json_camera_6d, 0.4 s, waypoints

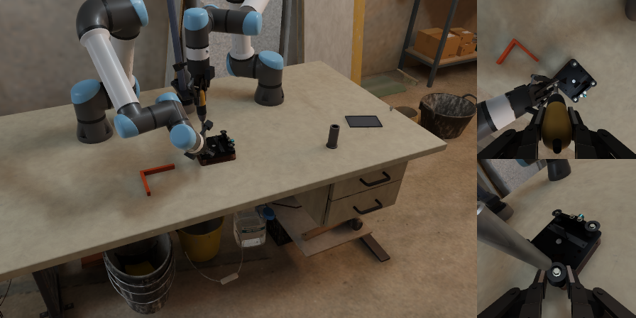R -133 -41 1545, 15 10 98, 85 50 -18, 27. L -135 -217 1439, -1 81 59, 44 -53 73, 34. Camera 1715, 1 -81 -59
{"right": {"position": [-0.133, -0.041, 1.545], "rotation": [0.514, -0.858, 0.010, 0.845, 0.504, -0.179], "gripper": 0.027}, "left": {"position": [-0.135, -0.217, 1.439], "rotation": [-0.898, -0.265, 0.351, 0.440, -0.529, 0.726], "gripper": 0.034}}

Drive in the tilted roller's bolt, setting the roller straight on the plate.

{"right": {"position": [-0.139, -0.042, 1.548], "rotation": [0.327, -0.942, -0.079, 0.896, 0.336, -0.292], "gripper": 0.000}, "left": {"position": [-0.135, -0.218, 1.438], "rotation": [-0.898, -0.265, 0.351, 0.440, -0.529, 0.726], "gripper": 0.024}}
